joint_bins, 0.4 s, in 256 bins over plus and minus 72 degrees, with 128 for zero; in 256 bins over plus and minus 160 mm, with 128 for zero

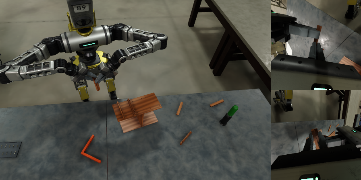R joints 96 57 -83 134 -69 52 -105, 307 -37 1055, 0 71 -71, 0 71 71, 17. L joints 98 43 -87 123 -71 49 -102, 345 -19 1056, 0 -71 -71, 0 71 -71, 3. Torso joints 395. Base. Camera 1083 -109 1880, -57 26 -78, 38 92 3

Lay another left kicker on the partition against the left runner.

128 129 129 128 129 129 127 94 128 128 128 128 128 128 128 0 128 128 128 128
